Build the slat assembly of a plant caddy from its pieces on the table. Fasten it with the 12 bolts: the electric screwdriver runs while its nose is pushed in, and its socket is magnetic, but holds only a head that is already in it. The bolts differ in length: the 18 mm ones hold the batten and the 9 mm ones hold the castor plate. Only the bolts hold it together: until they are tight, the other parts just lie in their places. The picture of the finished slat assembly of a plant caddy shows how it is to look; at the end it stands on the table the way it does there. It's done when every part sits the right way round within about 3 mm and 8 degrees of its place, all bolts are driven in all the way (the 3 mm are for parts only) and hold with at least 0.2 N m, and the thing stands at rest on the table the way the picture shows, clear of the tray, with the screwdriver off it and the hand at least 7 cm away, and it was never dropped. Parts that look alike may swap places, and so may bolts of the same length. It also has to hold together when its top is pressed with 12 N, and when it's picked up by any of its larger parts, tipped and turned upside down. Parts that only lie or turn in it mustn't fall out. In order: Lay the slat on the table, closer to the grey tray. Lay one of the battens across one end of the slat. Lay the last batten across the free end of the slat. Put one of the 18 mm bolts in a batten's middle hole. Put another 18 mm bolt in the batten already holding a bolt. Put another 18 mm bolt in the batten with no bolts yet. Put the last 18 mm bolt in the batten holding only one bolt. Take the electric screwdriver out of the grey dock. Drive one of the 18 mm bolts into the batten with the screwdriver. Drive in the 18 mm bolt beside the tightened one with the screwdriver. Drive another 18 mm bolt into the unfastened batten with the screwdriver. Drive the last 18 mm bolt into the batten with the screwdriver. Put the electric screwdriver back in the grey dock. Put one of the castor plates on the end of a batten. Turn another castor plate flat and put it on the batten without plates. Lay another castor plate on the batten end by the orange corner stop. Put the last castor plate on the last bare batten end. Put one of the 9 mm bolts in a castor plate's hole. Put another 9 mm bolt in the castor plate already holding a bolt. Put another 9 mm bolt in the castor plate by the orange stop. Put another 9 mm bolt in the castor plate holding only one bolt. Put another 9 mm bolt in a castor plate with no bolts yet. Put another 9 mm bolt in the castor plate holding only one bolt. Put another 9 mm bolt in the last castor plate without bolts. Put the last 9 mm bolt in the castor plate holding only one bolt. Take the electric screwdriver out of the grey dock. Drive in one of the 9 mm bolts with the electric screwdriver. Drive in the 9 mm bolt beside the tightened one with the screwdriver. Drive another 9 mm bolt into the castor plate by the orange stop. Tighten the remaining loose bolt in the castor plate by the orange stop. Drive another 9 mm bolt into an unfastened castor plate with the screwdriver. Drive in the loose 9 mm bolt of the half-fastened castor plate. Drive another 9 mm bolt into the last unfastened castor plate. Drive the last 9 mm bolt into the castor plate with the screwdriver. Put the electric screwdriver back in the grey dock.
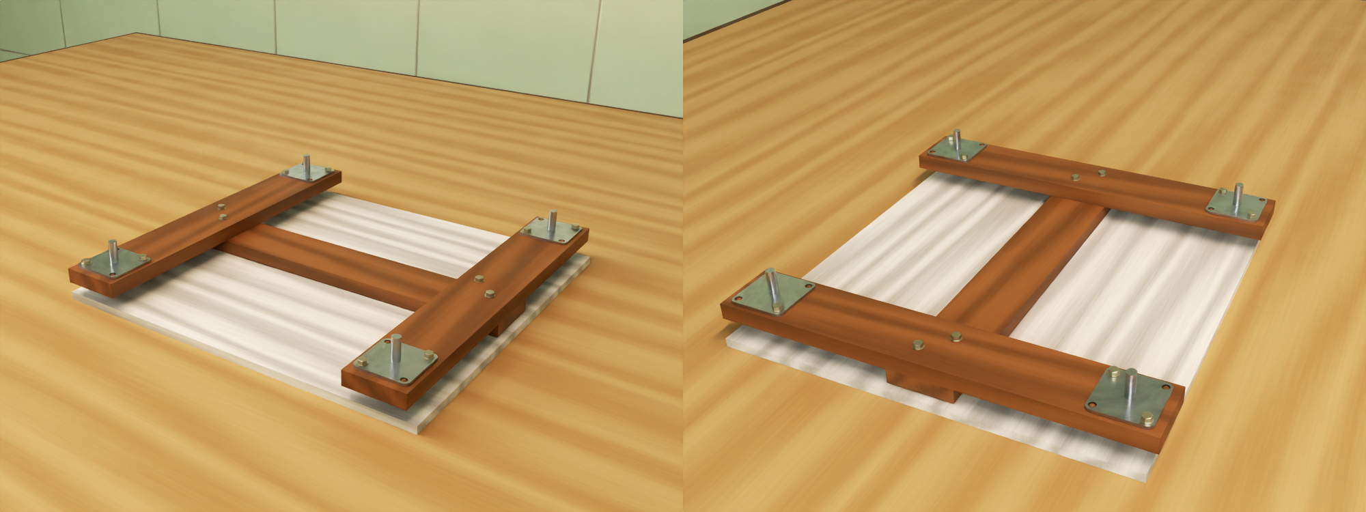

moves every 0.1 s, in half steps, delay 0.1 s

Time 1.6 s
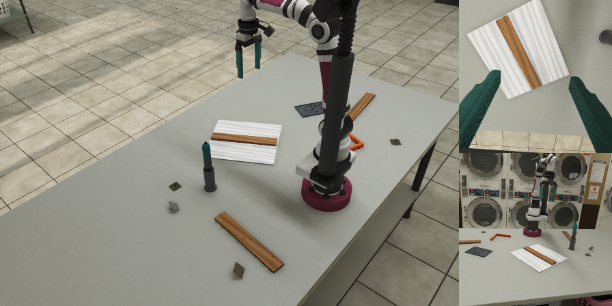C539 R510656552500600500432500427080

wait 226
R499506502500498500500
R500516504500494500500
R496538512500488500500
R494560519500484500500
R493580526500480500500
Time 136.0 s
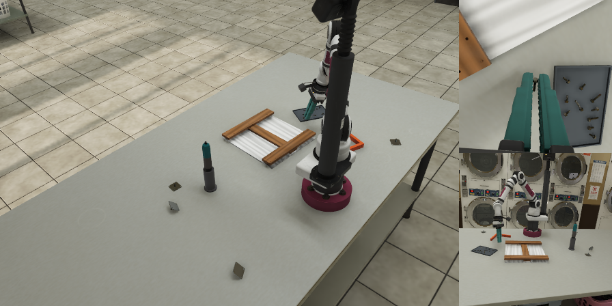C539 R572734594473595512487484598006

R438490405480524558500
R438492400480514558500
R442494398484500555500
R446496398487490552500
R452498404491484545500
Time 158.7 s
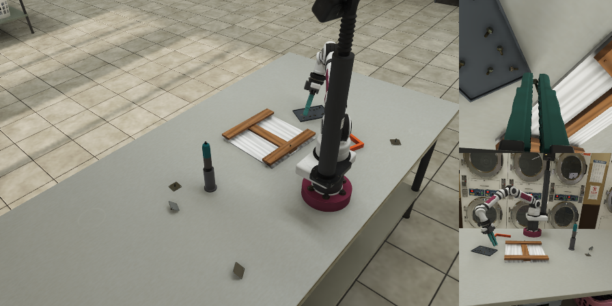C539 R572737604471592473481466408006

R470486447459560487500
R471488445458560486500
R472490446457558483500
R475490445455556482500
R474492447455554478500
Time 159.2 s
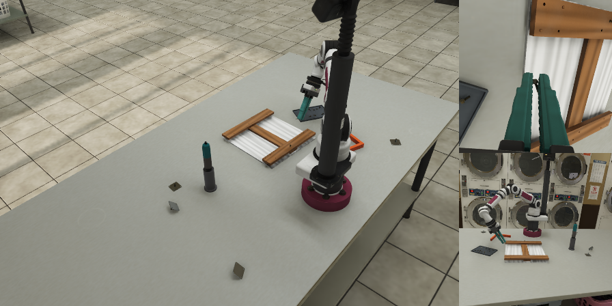C539 R564734591464584459435446447006

R474494447453552477500
R472494446453550474500
R474494447452550472500
R474494447451548469500
R476496448452546467500
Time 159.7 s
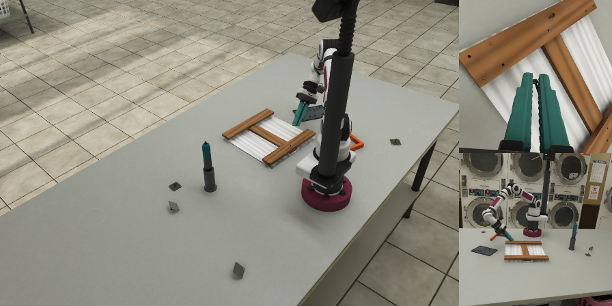C539 R558732577459573445411454505006

R478498449451542464500
R479498447452540463500
R479498447453538461500
R478500449454536459500
R482500454457532461500
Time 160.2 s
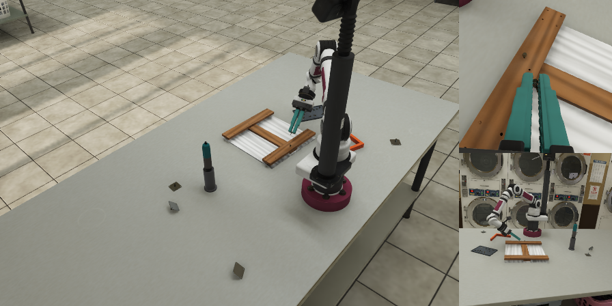C539 R552732564459560432413496549006

R483500459463526464500
R490500472475518475500
R497500485486510488500
R500500496496504495500
hold
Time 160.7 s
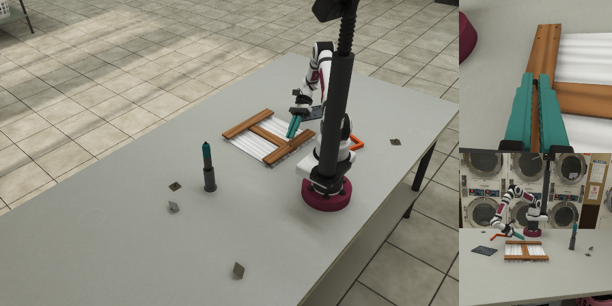C539 R549732556459552425426528561006

hold
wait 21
R500502500
R500504500
R500508500
R502514501503498499500
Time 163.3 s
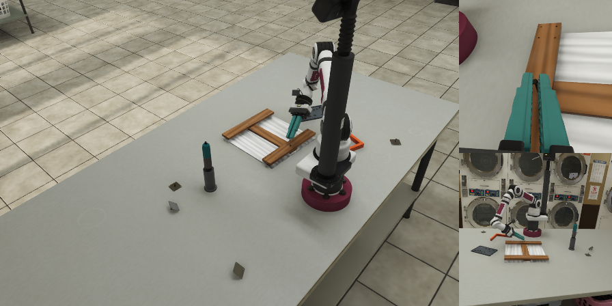C539 R549732556459552425426529561006

R502514501
R500510500
R500506500
hold
hold
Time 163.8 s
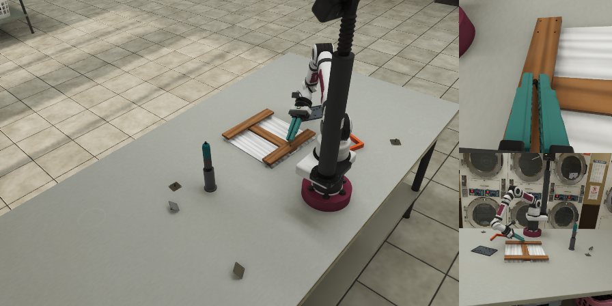C539 R549735556460553425425528560006

R500502500496500503500
R500502500490500506500
R502502501485500510500
R503502504483500511500
R503502504482500513500
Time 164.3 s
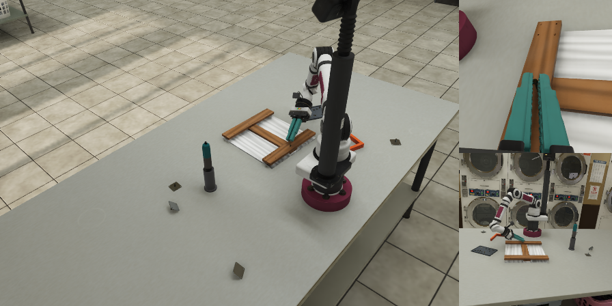C539 R549735557458547422424528559006

R503502504482500513500
R502500501486500508500
R502502501493500505500
R500504500
R500506500
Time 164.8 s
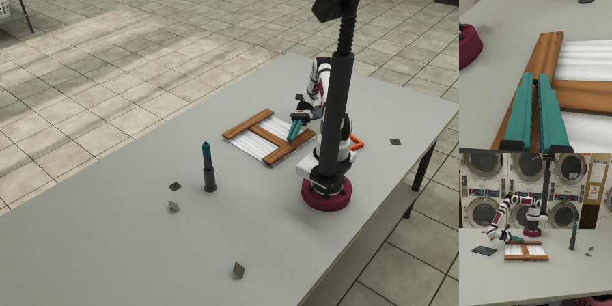C539 R550735557454532417422529555006

R500504500500500500500
R500502500
hold
hold
hold
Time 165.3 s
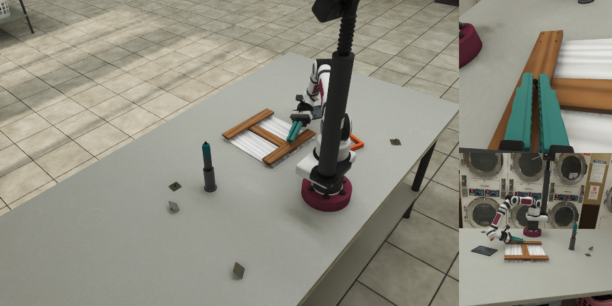C539 R550736557454532417421529555006

hold
hold
hold
hold
hold
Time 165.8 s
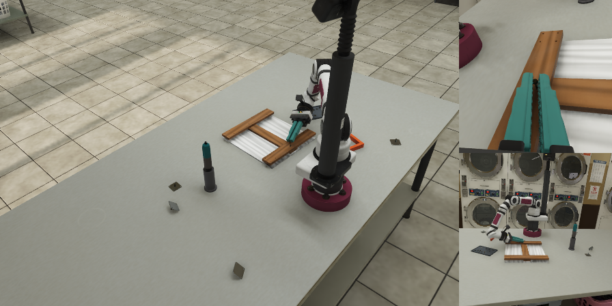C539 R550736557454532417421529555006

hold
hold
hold
hold
hold
